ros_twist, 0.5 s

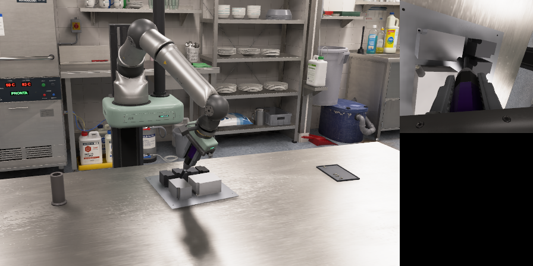R 547 101 126, -46 -22 -86, -79 -35 51, 31. Base. Camera 1755 -285 595, -90 31 -29, 32 95 2

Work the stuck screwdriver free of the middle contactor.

twist: {linear: {x: 0.000, y: 0.000, z: 0.000}, angular: {x: 0.00, y: 0.00, z: 0.00}}
gripper: {position: 0.000}
cmd_vel: {linear: {x: 0.000, y: 0.000}, angular: {z: 0.000}}
